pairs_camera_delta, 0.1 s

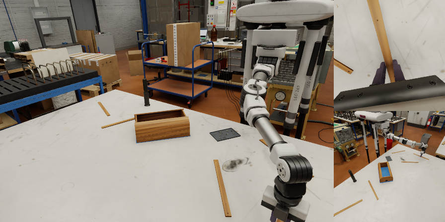R 341 353 641, 5 90 43, 76 24 -60, 21. Base. Camera 661, -5 -90 -42

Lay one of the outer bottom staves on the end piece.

position x=+0 y=+0 z=+0 rotation rx=-0.1 ry=+0.0 rz=-0.1 grip=-3 | base forward=+0 left=-30 turn_left=+0.0
